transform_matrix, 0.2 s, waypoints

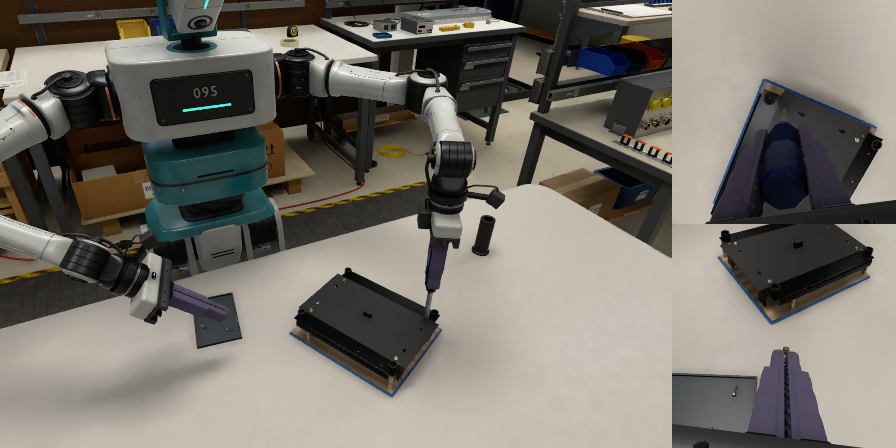R 412 -80 118, 15 75 -65, 98 -22 -2, 2. L 547 326 177, 1 0 -100, 86 -51 1, 29. Base. Camera 1091 -165 782, -74 37 -57, 43 90 2
right matrix: 0.154 0.976 0.152 0.412 0.628 -0.215 0.748 -0.080 0.763 -0.019 -0.646 0.118; gripper: 0.002
left matrix: 0.505 0.863 0.014 0.547 0.863 -0.505 -0.002 0.326 0.005 0.013 -1.000 0.177; gripper: 0.029
base: 0.000 0.000 0.000

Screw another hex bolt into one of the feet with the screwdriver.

right matrix: 0.092 0.985 0.144 0.419 0.520 -0.171 0.837 -0.074 0.850 -0.002 -0.528 0.128; gripper: 0.000
left matrix: 0.505 0.863 0.005 0.546 0.863 -0.505 -0.004 0.327 -0.001 0.007 -1.000 0.170; gripper: 0.000
